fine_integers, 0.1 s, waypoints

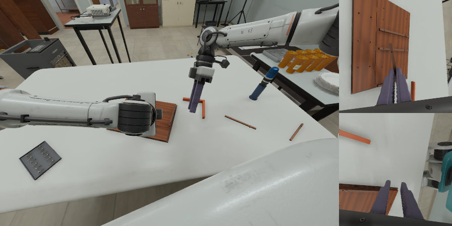R 417 -229 132, -38 33 -86, -83 28 48, 26. L 458 -71 121, 63 -24 -74, 70 -24 67, 5. Base. Head -20 50. Camera 143 -26 492, 60 -22 -77, -34 -94 0
41710,-22910,13156,16343,-24033,-7651,2614,45841,-7139,12122,20224,14345,5275,545,0,0,0,-3480,8745

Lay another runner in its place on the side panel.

39936,-27535,11905,15406,-25022,-6222,2614,48005,-5683,11655,19228,15978,4336,2,3,6,0,-3445,8764
